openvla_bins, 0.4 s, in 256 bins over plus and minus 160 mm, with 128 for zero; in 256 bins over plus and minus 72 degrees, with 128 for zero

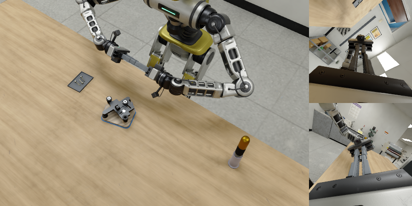R -91 -186 1438, 80 50 -34, -44 10 -89, 10. L -71 -173 1429, -80 -49 35, -37 -5 -93, 15. Base. Camera 1228, 2 -60 -80

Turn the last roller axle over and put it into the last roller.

128 128 128 128 128 128 55 128 128 128 128 128 128 20 128 128 128
